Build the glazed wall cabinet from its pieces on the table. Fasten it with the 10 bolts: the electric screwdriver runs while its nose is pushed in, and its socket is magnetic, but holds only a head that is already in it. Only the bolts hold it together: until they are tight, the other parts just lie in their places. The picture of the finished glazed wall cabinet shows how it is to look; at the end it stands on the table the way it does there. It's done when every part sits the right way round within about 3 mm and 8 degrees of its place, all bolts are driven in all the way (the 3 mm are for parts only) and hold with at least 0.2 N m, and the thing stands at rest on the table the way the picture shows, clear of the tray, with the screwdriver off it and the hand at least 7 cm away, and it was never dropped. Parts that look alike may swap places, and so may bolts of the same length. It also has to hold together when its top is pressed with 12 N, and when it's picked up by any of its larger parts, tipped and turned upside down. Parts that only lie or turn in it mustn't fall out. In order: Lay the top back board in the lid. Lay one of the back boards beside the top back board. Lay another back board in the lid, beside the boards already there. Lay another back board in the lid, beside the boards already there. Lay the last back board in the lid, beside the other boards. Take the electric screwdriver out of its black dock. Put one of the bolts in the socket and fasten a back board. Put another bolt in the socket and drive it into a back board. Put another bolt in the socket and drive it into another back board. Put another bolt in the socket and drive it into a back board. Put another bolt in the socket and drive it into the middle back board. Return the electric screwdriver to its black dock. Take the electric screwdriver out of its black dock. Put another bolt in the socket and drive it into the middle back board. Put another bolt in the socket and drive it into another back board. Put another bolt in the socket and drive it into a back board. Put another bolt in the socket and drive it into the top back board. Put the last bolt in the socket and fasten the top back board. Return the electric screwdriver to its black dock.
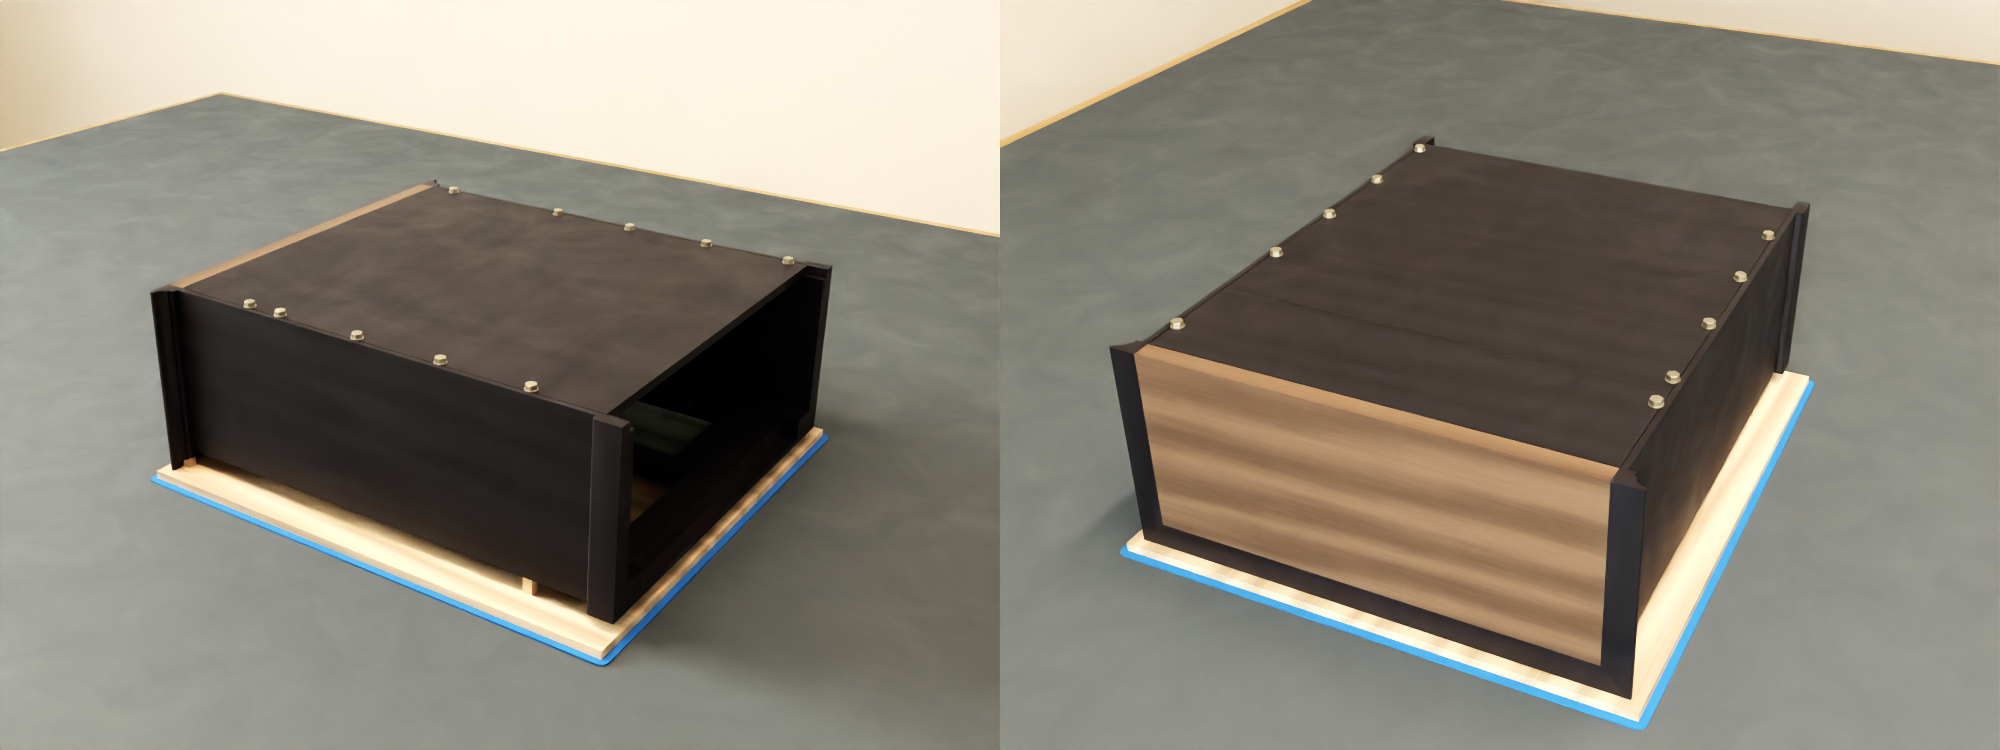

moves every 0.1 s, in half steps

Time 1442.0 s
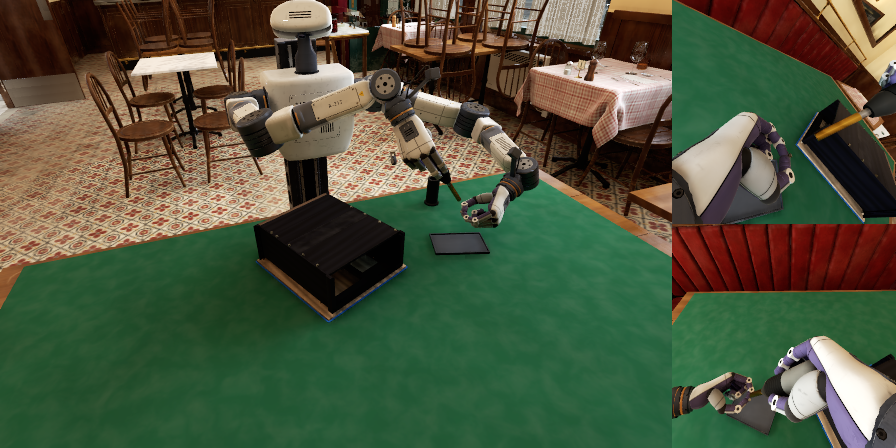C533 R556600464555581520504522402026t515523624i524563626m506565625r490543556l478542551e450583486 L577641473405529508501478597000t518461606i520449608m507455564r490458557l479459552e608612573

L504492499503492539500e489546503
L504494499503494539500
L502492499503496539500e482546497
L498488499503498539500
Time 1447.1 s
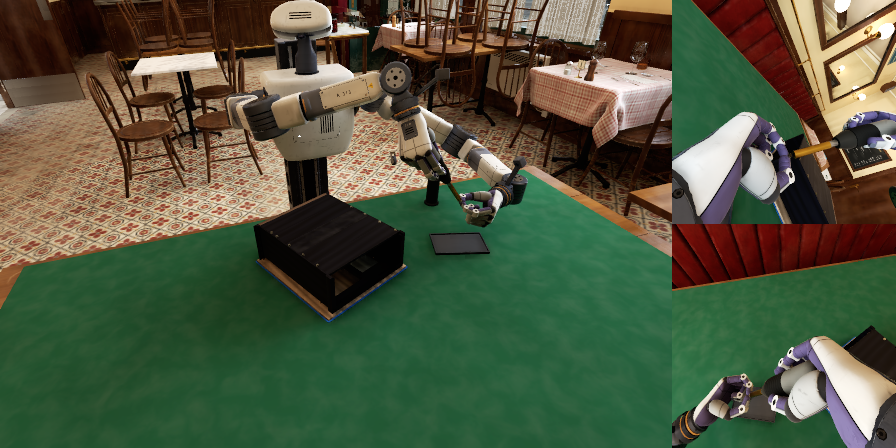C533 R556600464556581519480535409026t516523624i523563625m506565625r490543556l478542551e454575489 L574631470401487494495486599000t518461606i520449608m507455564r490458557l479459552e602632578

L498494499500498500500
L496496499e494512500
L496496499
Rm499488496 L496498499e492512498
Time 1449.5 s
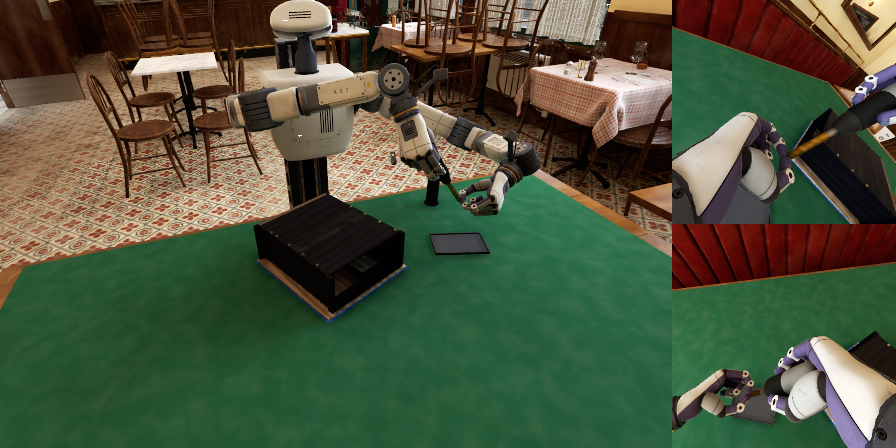C533 R556601464556581520485533407026t516523624i524563625m507565626r490543556l478542551e452570489 L574630470407536505499484599000t518461606i520449608m507455564r490458557l479459552e604623572

R499498504506508502500
R499498502504506501500 L501498502498498499500
hold
hold
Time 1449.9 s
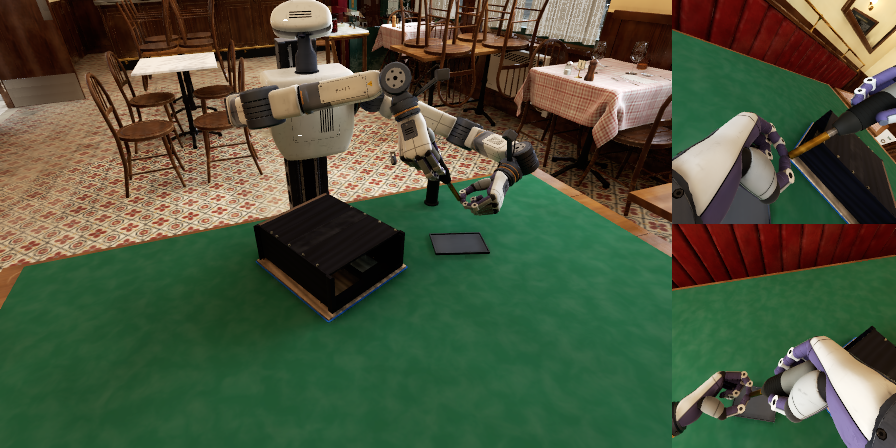C533 R556601464556581519481535408026t516523624i524563625m507565626r490543556l478542551e453569490 L574630470407536503498485599000t518462606i520449608m507455564r490458557l479459552e604623573

hold
R499498502
hold
hold
Lt501497498
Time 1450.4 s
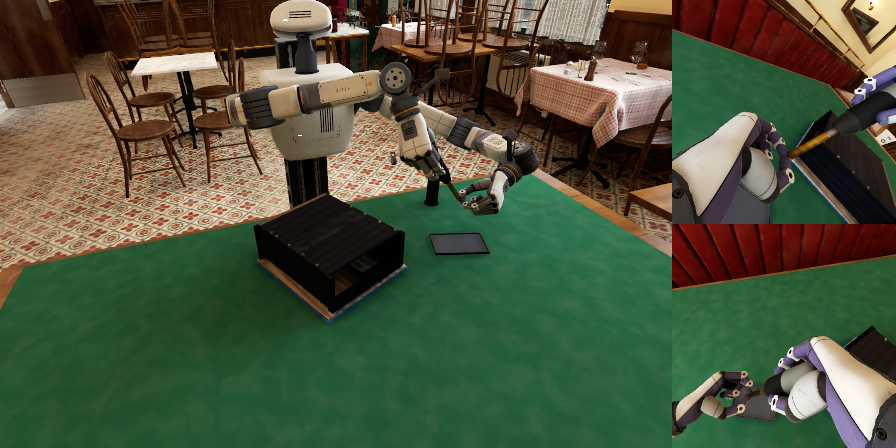C533 R556601464556581519481535408026t516523624i524563626m507565626r490543556l478542551e453569490 L574630470407536503498485599000t518462606i520449608m507455564r490458557l479459552e604623573

L500500500i500503498m500500501
L502502501t501498499i500502499r500500501l500500501
L504506501m500501502
L506508502r500500502l500501502
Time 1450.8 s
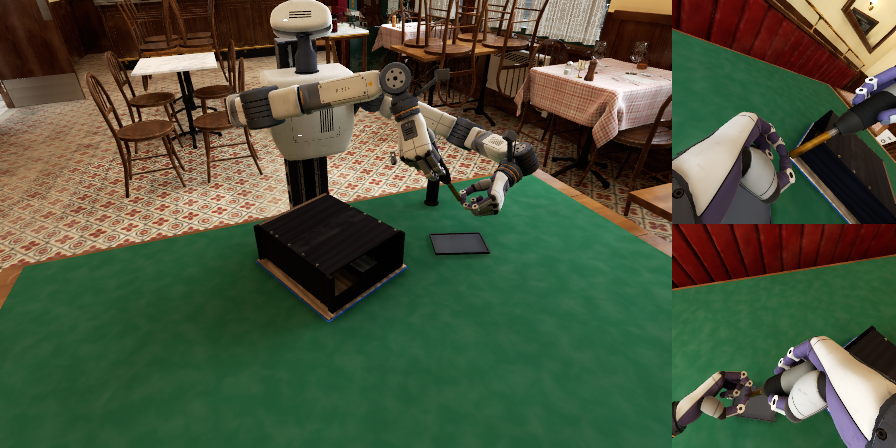C533 R556601464556581519481535408026t516523624i524563626m507565626r490543556l478542551e453569490 L574631470407536503498485599000t519462606i519449608m507456566r490458558l478459553e604623573

Lm500500502
Lm500500502r500500502
hold
Ll501500501
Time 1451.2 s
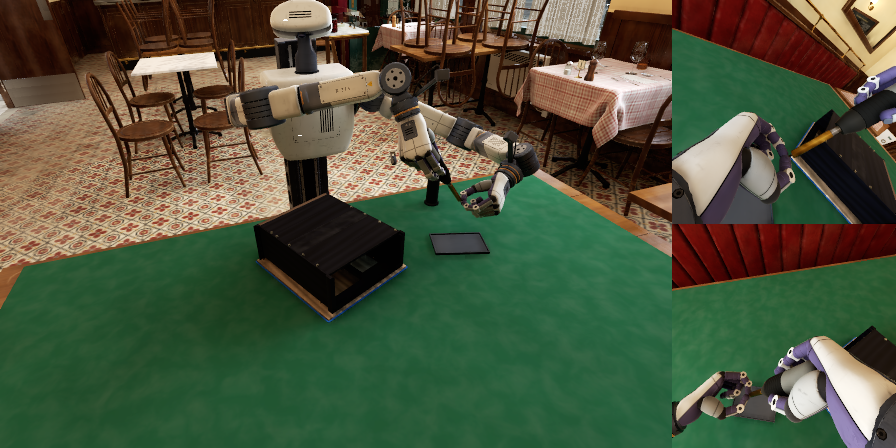C533 R556601464556581519481535408026t516523624i524563626m507565626r490543556l478542551e453569490 L575631471407536503498485599000t519462606i519449608m507456568r490458560l478460554e604623573

Rm499488495 Lm500500501
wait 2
Lt499498499
Lr500501501
hold
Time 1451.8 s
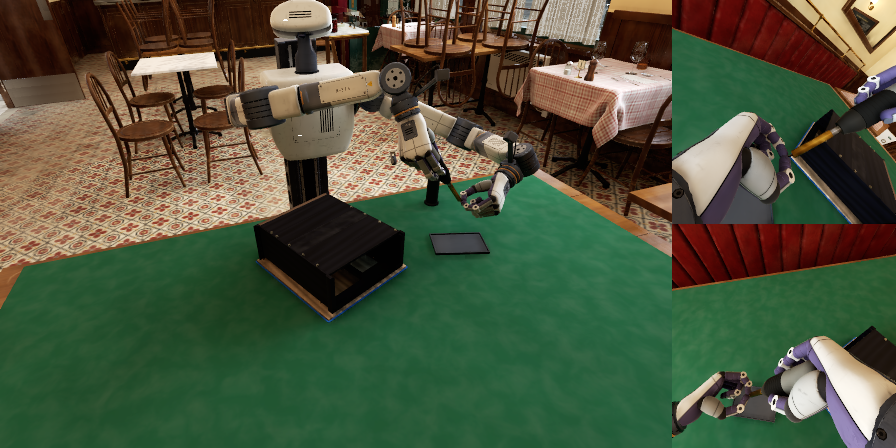C533 R556601464556581519481535408026t516523624i524563626m506565626r490543556l478542551e453569490 L575631471407536503498485599000t518462606i519449608m507456568r490459562l479460555e604623573

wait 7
Rt501524493 Li500501499
hold
hold
Li501502499
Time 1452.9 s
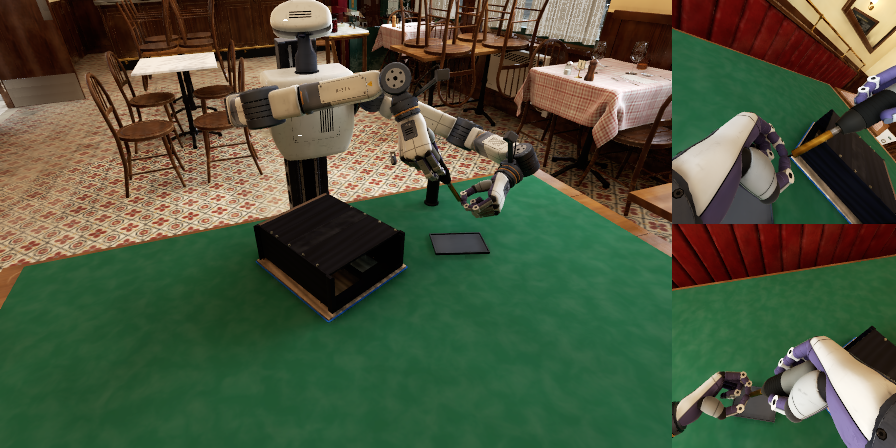C533 R556601464556581519481535408026t516523624i523563626m506565626r490543556l478542551e453569490 L575631471407536503498485599000t518462606i519449608m507456568r490459562l479460555e604623573

hold
Li500502499
Lt501498499
hold
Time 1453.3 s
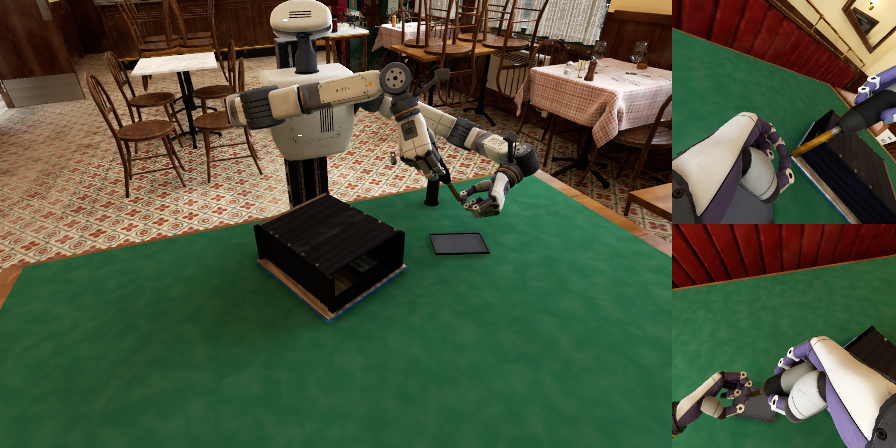C533 R556601464556581519481535408026t516523624i523563626m506565626r490543556l478542551e453569490 L575631471407536503498485599000t518462606i519449608m507456568r490459562l479460555e604623573

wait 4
Lt500498499
hold
hold
hold
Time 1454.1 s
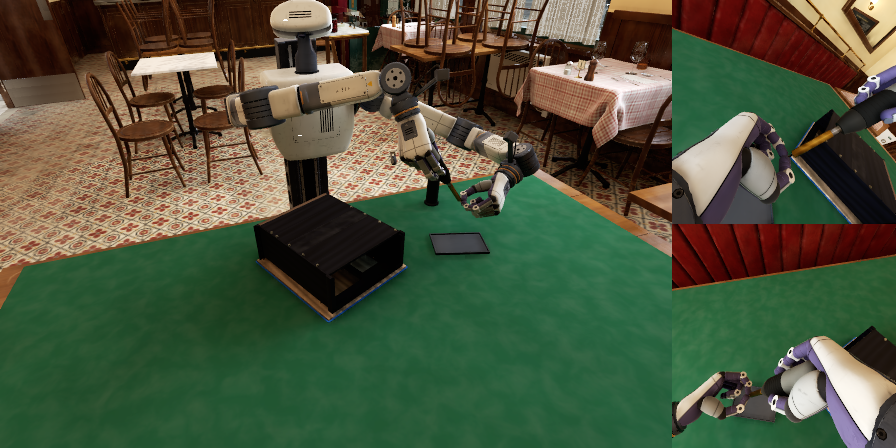C533 R556601464556581519481535408026t516523624i523563626m506565626r490543556l478542551e453569490 L575631471407536503498485599000t518462607i519449608m507456568r490459562l479460555e604623573

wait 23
Rt500524493
hold
L500500500
Lt500499500i500501500
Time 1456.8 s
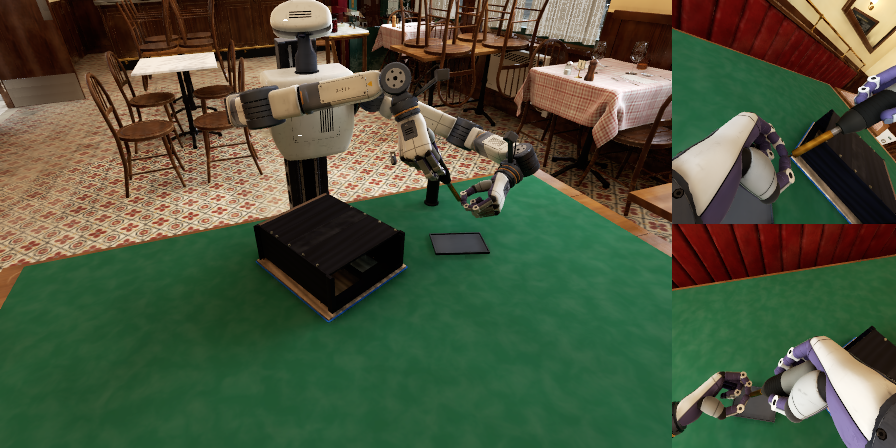C533 R556601464556581519481535408026t515523624i523563625m506565626r490543556l478542551e453569490 L575631471407536503498485599000t518462607i519449608m507456568r490459562l479460555e604623573

Rt501524493 Lt500501500i500499500
Lt500503500i500497500
Lt500506501i499495500
Lt500504500i499492500m500500502r500500502l500500502
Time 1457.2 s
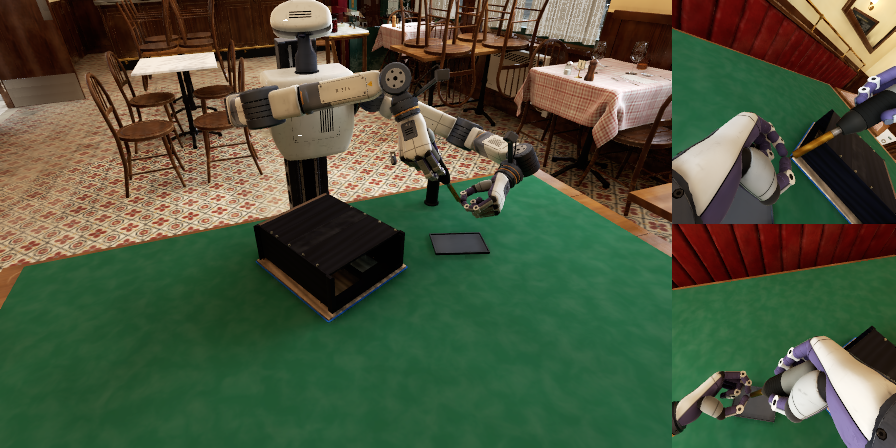C533 R556601464556581519481535408026t515523624i523563625m506565626r490543556l478542551e453569490 L575631471407536503498485599000t518464607i519446608m507456568r490459562l479460555e604623573

Lt500501500i499494500
Lm500500502r500500502
R498496501 Lm499500502r500500502l500500502
R492488500 L507506504499500496500m499500502
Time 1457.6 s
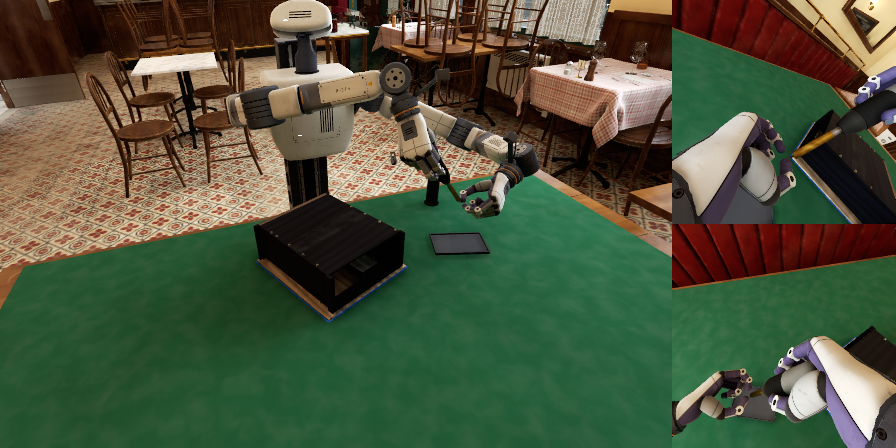C533 R556601464556581519481535408026t515523624i523563625m506565626r490543556l478542551e453569490 L575631471407536503498485599002t518466607i518440608m507456571r490459564l479460557e604623573

R486478498 L514510508497498491500m500500502r500500502
R471476506498500506500t502524493 L517498513493496481500m500500502l500501501
R459482519497498510500 L514480517488496471500m500500502l500501501
R444486531496498513500 L513466519486494464500
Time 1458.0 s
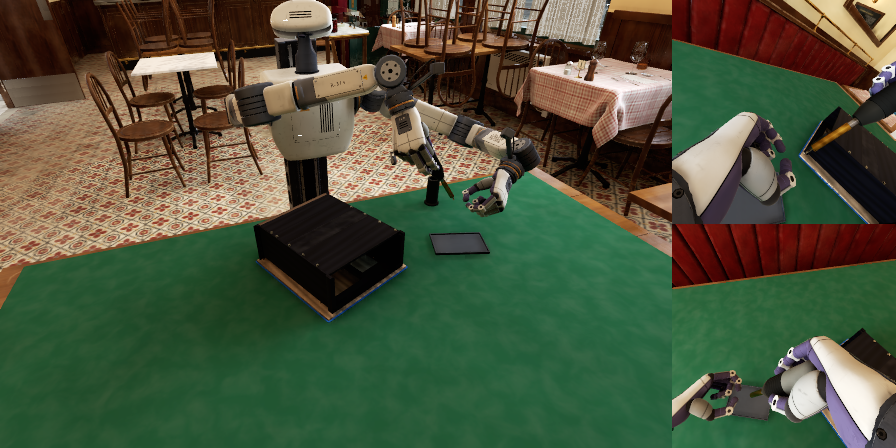C533 R551597465553583519481533408026t515523624i523563625m506565626r490543556l478542551e449567489 L578631472412547500494490599002t518465607i518440608m506457573r490459566l479461559e606621577

R434486538495498517500e457470497 L511462520486494464500
R428486543494498521500 L511462520486494464500
R426488544494496521500 L513462521486496464500
R421488545494496521500 L513464521486494464500
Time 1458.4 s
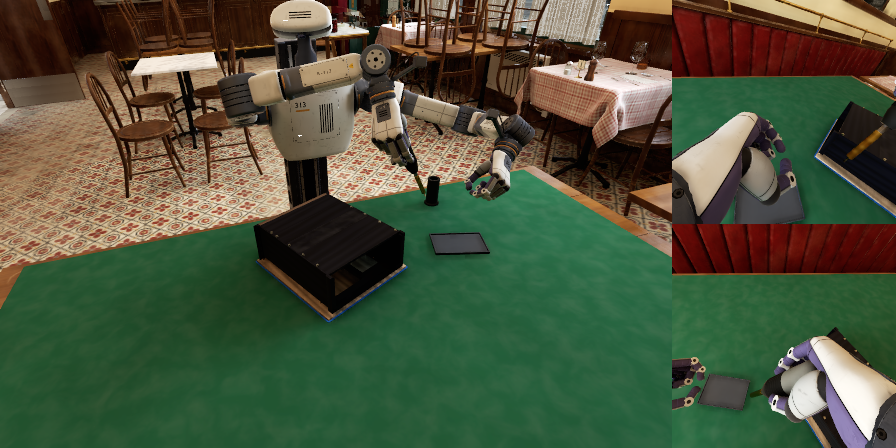C533 R537595473542589515478526406026t515523624i523563625m506565626r490543556l478542551e440561489 L581625476427567491489502599002t518465607i518440608m506457574r490459566l479461559e610615584

R420488544494496521500 L511466520485494466500
R420488544494498521500e456468507 L508466521483494466500
R421488545494498521500 L510466522483494466500e511464539
R421490547493498523500 L511466520483494466500
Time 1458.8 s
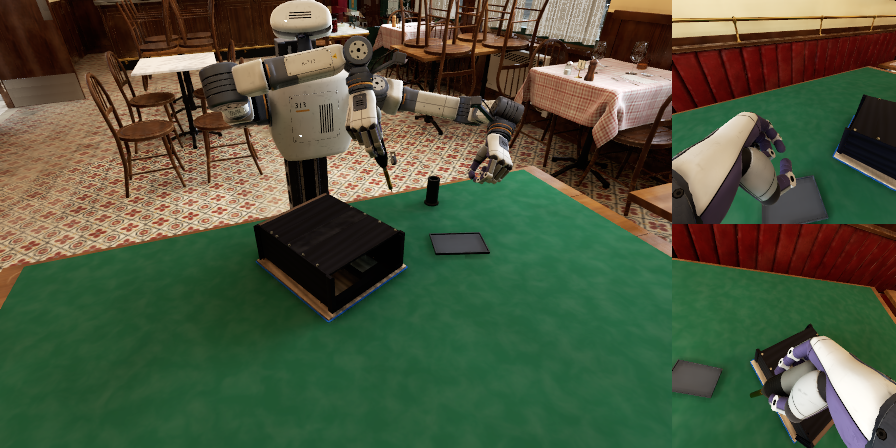C533 R522594481531594512477520405026t515523624i523563625m506565626r490543556l478542551e431555490 L583619479443580481487514598002t518465607i518440608m506457574r490459566l479461559e612608592

R423490548493496523500e459460517 L513466519483494466500
R424492544494496521500e456444528 L511468518483496466500
R422494543494496521500e452434540 L509466519483494466500
R424500544494498521500e457442539 L508468521483494466500
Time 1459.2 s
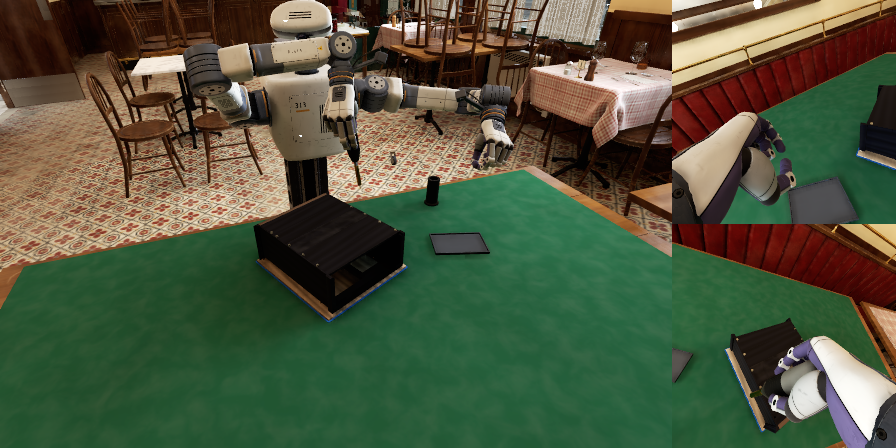C533 R504593490515599507477510403026t515523624i523563625m506565626r490543556l478542551e421546494 L587612483467589468489530595002t518465607i518440608m506457574r490459566l479461559e613603599

R428506543494498521500e462446541 L510468522483494468500
R439514536497498518500t502524493e472460531 L511470520481494467500
R454518528497498516500 L509470519481494467500
R474522517 L507474519484496470500
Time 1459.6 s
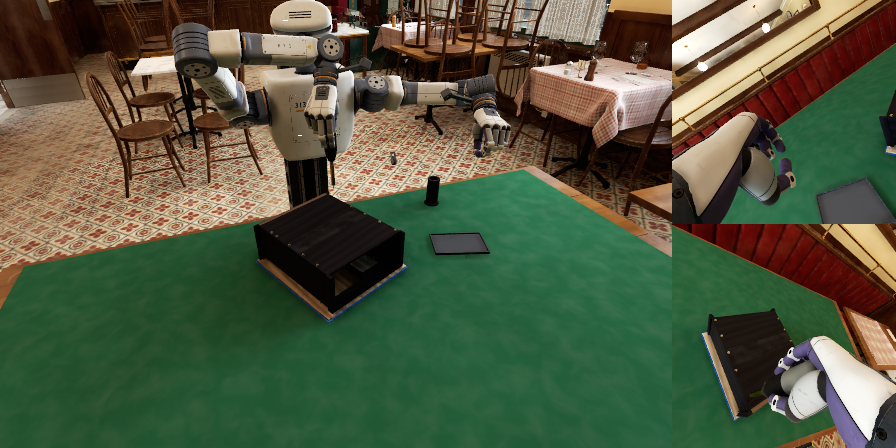C533 R492595497504600503478504403026t515523624i523563625m506565626r490543556l478542551e415538500 L589607486487589457493542590002t518465607i518440608m506457574r490459566l479461559e613598606

R489524507 L506478514487496475500
R498518501 L506486508490498484500
hold
hold
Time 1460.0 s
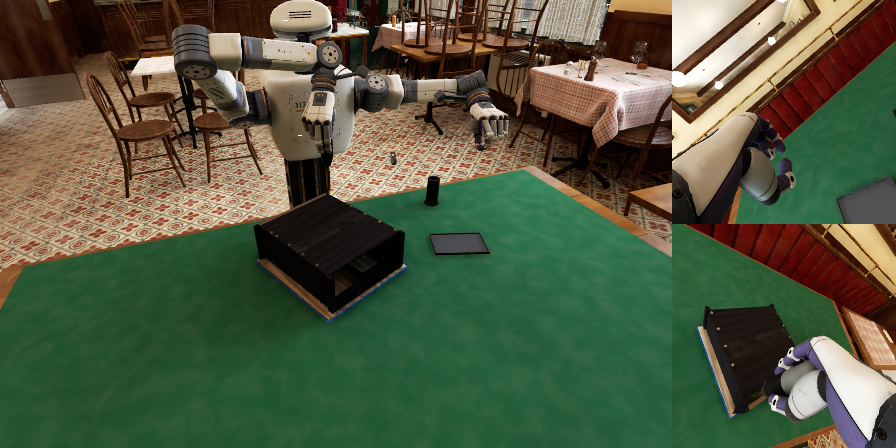C533 R490599498502600503478503403026t515523624i523563625m506565626r490543556l478542551e415539500 L591602488502586449498551586002t518465607i518440608m506457574r490459566l479461559e613596610

hold
hold
hold
hold
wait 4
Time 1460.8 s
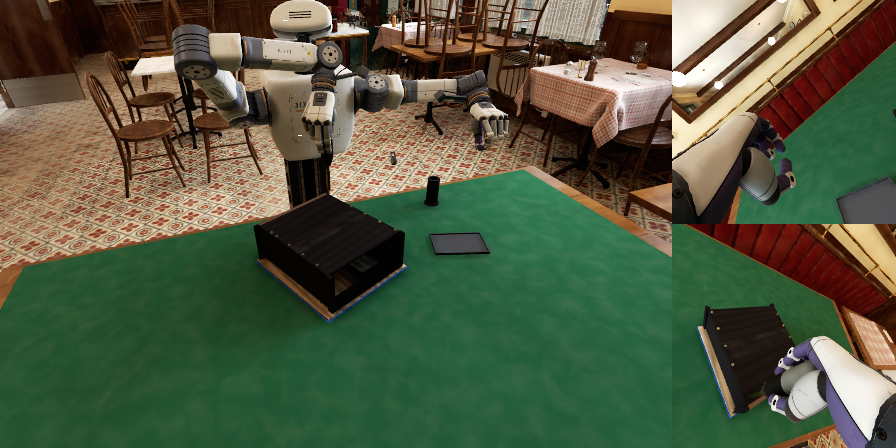C533 R490599498502600503478503403026t515523624i523563625m506565626r490543556l478542551e415539500 L591603488501586449498551586002t518465607i518440608m506457574r490459566l479461559e613596610

hold
hold
hold
hold
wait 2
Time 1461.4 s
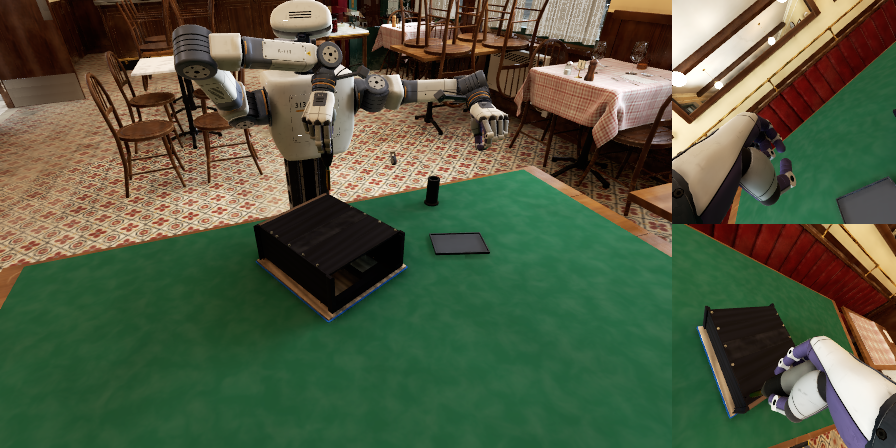C533 R490599498502600503478503403026t515523624i523563625m506565626r490543556l478542551e415539500 L591603488501586449498551586002t518465607i518440608m506457574r490459566l479461559e613596610

hold
hold
hold
hold
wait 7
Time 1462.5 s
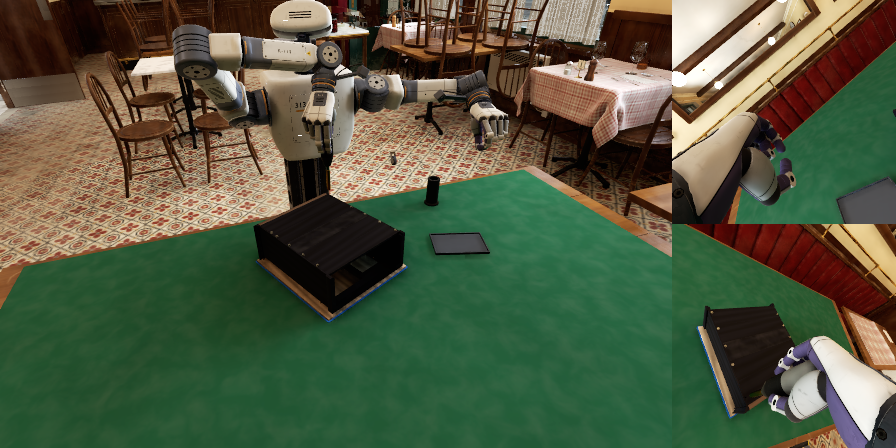C533 R490599498502600503478503403026t515523624i523563625m506565626r490543556l478542551e415539500 L591603488501586449498551586002t518465607i518440608m506457574r490459566l479461559e613596610

hold
Rt503524493
Rm499487495
Rt502524493
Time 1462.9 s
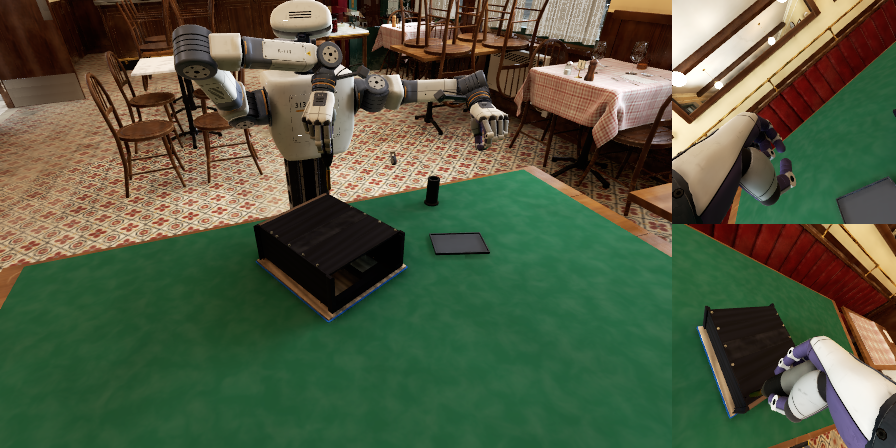C533 R490599498502600503478503403026t516523624i523563625m506565626r490543556l478542551e415539500 L591603488501586449498551586002t518465607i518440608m506457574r490459566l479461559e613596610

hold
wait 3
R502500501
R503502503
R505506504t501524493
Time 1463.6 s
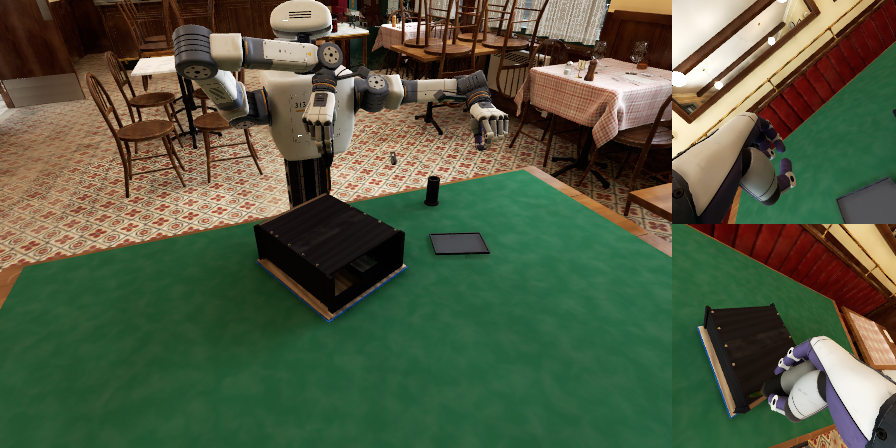C533 R490599499502600503478503403026t516523624i523563625m505564626r490543556l478542551e416539500 L591603488501586450498551586002t518465607i518440608m506457574r490459566l479461559e613596610

R505508504
R505508504
R504508501
R502508501
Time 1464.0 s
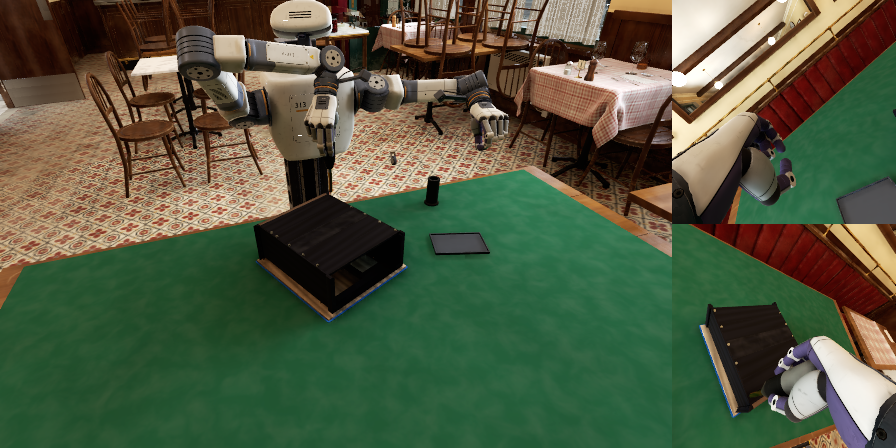C533 R491602499502600503478503403026t516523624i523563625m505564626r490543556l478542551e418539499 L591603488501586449498551586002t518465607i518440608m506457574r490459566l479461559e613596610

R500506500
R500502500
R500502500t501524493
R500502500
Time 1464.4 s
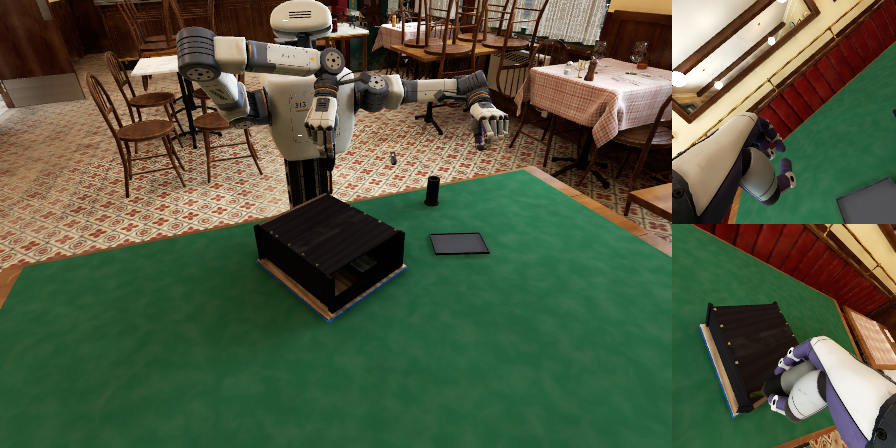C533 R491603499502600503478503403026t516523624i523563625m505564626r490543556l478542551e418540499 L591603488501586449498551586002t518465607i518440608m506457574r490459566l479461559e613596610

R499504502
R499504502
R499506502
R500506500
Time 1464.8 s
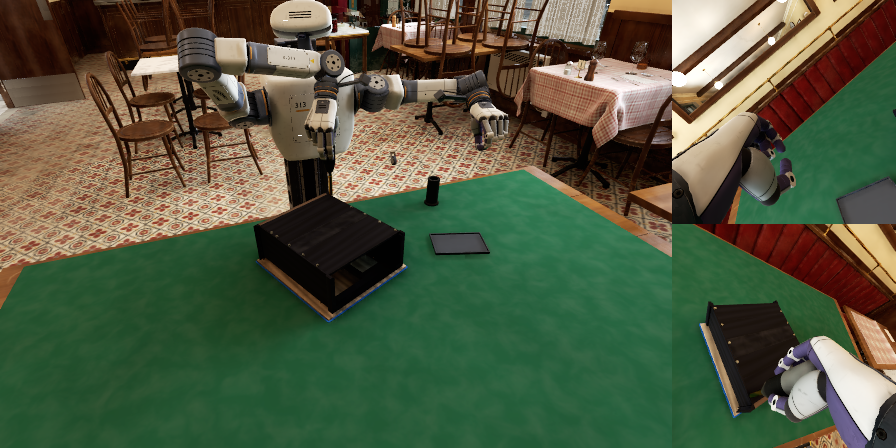C533 R491604499502600503478503403026t516523624i523562625m505564626r490543556l478542551e418540498 L591603488501586449498551586002t518465607i518440608m506457574r490459566l479461559e613596610

R500508500t500524493
R500498500
hold
hold
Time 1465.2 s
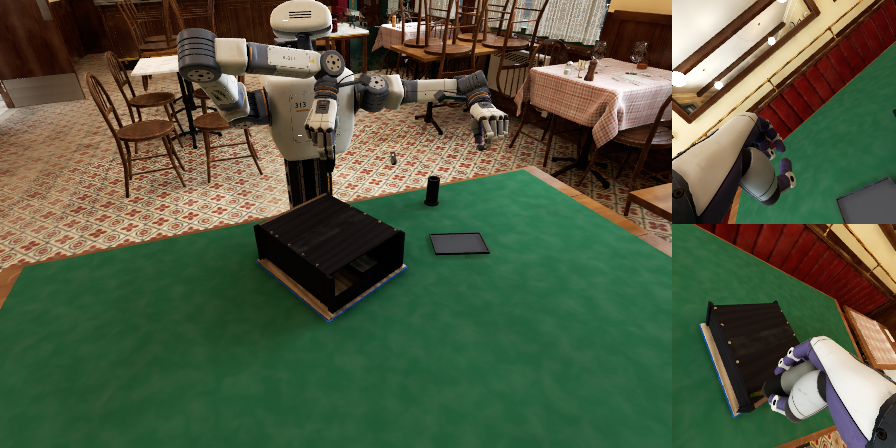C533 R491604499502600503478503403026t515523624i523562625m505564626r490543556l478542551e418540498 L591603488501586450498550586002t518465607i518440608m506457574r490459566l479461559e613596610

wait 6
Rt501526492i498488496m500486494
R499502502t502530490i498486495m500484493
R499504502i498485495
R500506500
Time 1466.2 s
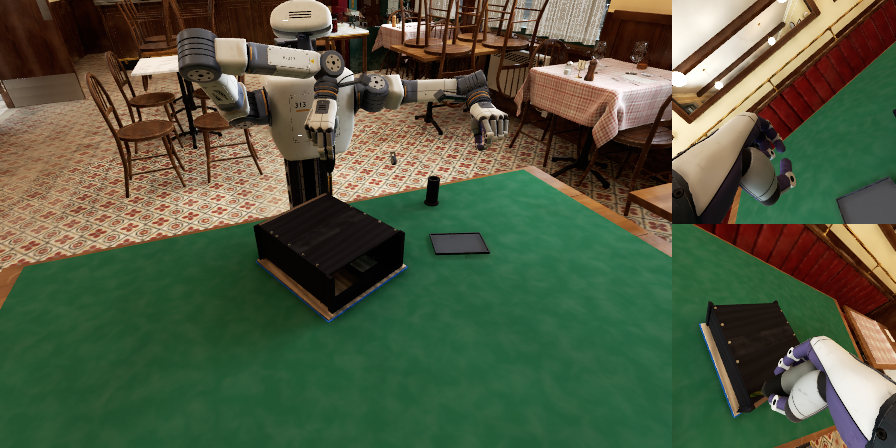C533 R491604499502600503478503403026t515523624i524562625m506564626r490543556l478542551e418540498 L591602488501586449498551586002t518465607i518440608m506457574r490459566l479461559e613596610

R500508500
R500508500
hold
R500506500500502500500
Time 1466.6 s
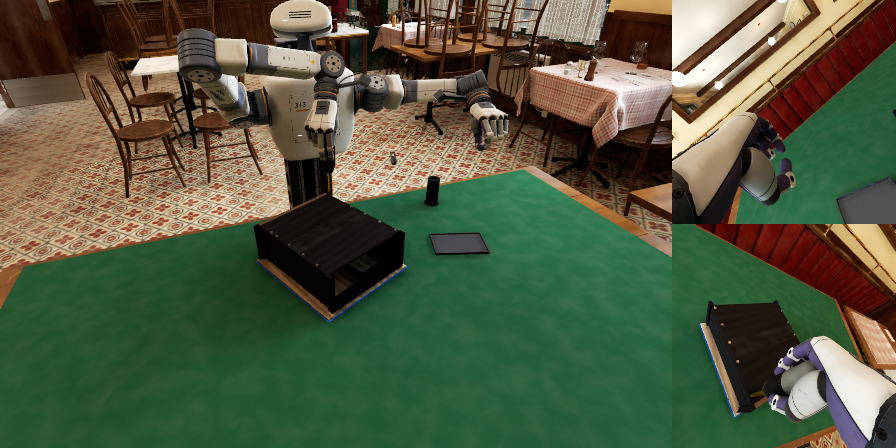C533 R491605499502600503478503403026t515523624i524562625m506564626r490543556l478542551e418541498 L591603488501586449498551586002t518465607i518440608m506457574r490459566l479461559e613596610

R500508500
hold
hold
hold
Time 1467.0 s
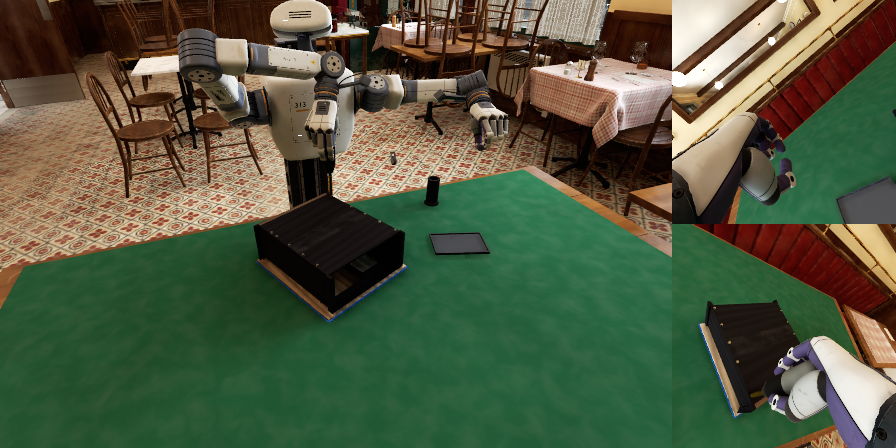C533 R491605499502600502477503403026t515523624i524562625m506564626r490543556l478542551e419541498 L591602488501586449498551586002t518465607i518440608m506457574r490459566l479461559e613596610

R500508500
hold
R500508500
R500508500
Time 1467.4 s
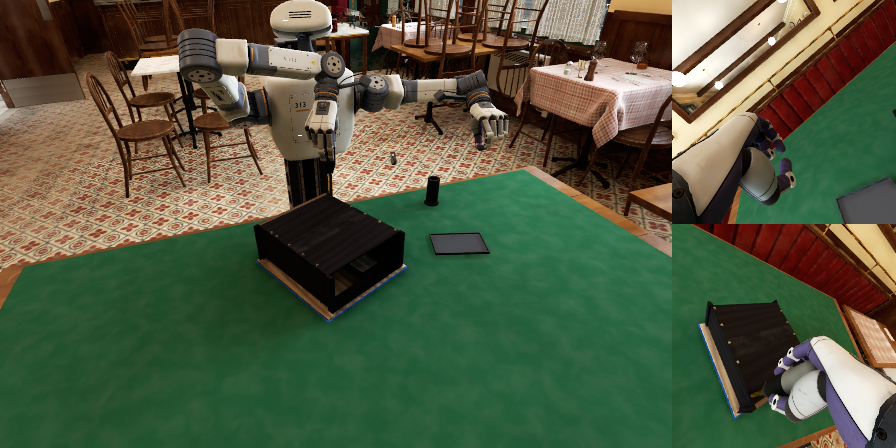C533 R491605499502600502477503403026t515523624i524562625m506564626r490543556l478542551e419541498 L591603488501586449498551586002t518465607i518440608m506457574r490459566l479461559e613596610

hold
R500508500499502502500
hold
R499508502
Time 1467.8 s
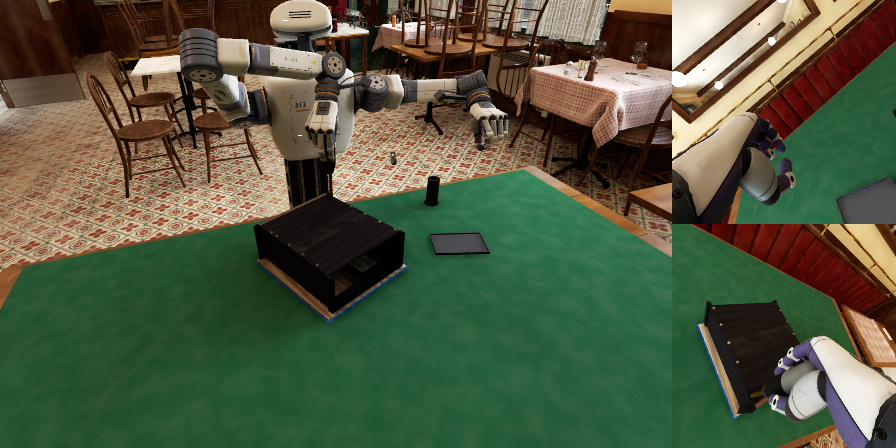C533 R491605499502600502476502403026t515523624i524562625m506564626r490543556l478542551e419540498 L591602488501586449498551586002t518465607i518440608m506457574r490459566l479461559e613596610

hold
hold
R498508499
R498508499502502501500
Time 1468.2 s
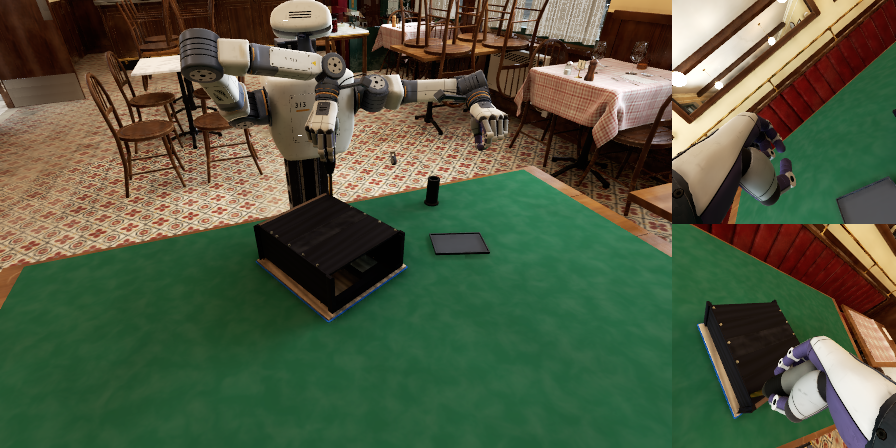C533 R491605499502600501476502403026t515523624i524562625m506564626r490543556l478542551e419540498 L591602488501586449498551586002t518465607i518440608m506457574r490459566l479461559e613596610

hold
hold
R498508499
R498508499
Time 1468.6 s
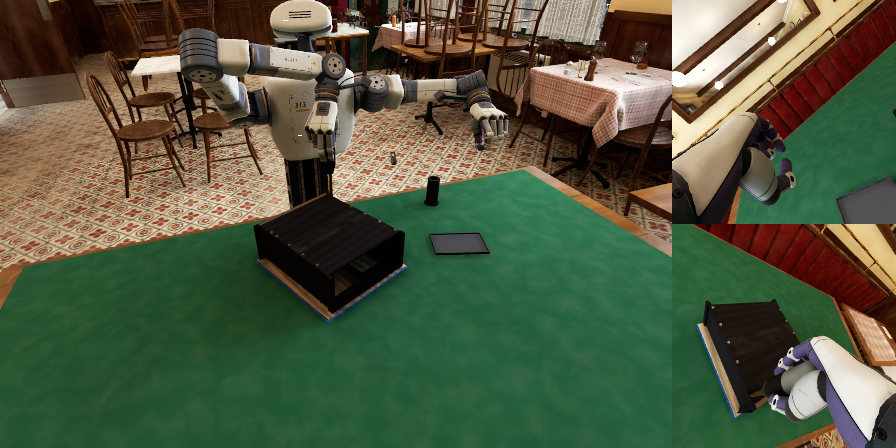C533 R491605499502600502475502403026t515523624i524562625m506564626r490543556l478542551e419541498 L591602488501586449498551586002t518465607i518440608m506457574r490459566l479461559e613596610

hold
Ri497485494
R500508500
Rt503530490
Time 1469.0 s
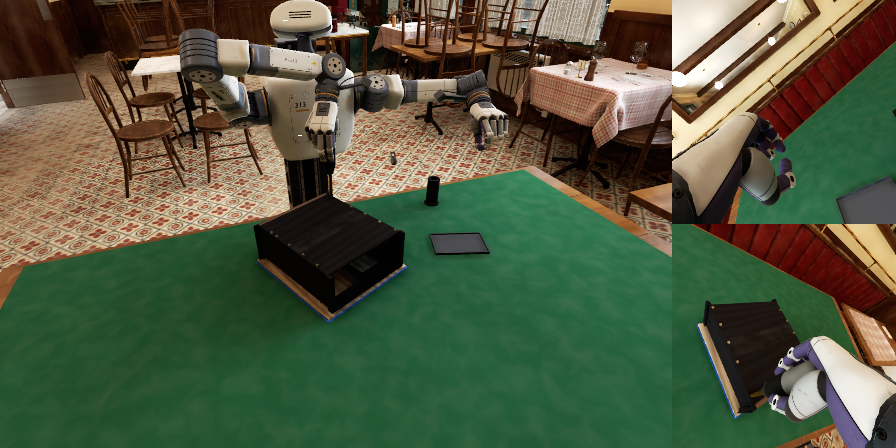C533 R491606499502600502475502403026t515523624i523562625m506564626r490543556l478542551e419541498 L591602488501586449498551586002t518465607i518440608m506457574r490459566l479461559e613596610

hold
R498508499
R498510499502502501500
hold
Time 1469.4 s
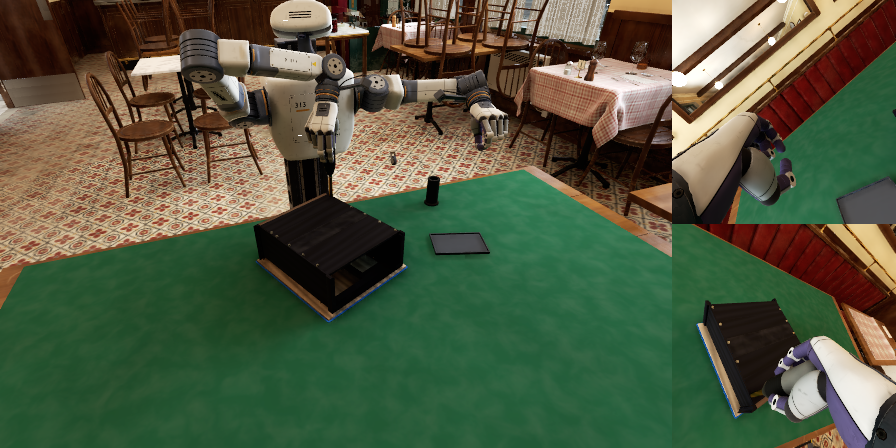C533 R491606499502600502475503403026t515523624i523562625m506564626r490543556l478542551e419541498 L591602488501586449498551586002t518465607i518440608m506457574r490459566l479461559e613596610

hold
Ri498485495
hold
hold
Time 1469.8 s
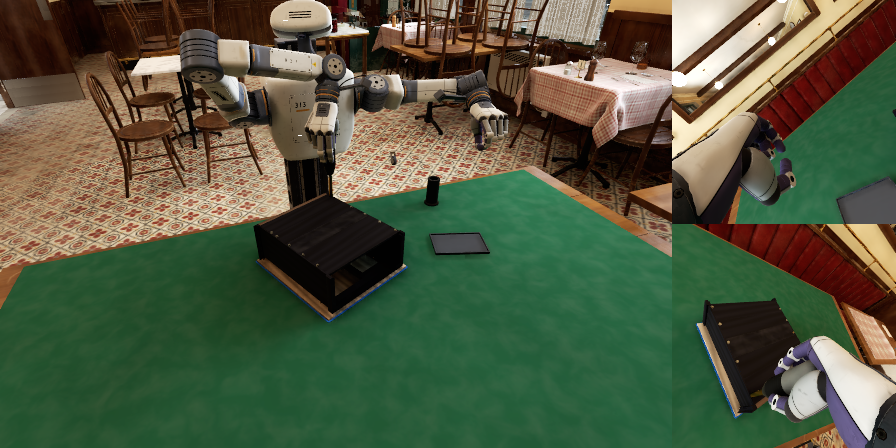C533 R491606499502600502474503403026t515523624i524562625m506564626r490543556l478542551e419541498 L591602488501586449498551586002t518465607i518440608m506457574r490459566l479461559e613596610

R500508500500502500500
hold
hold
hold
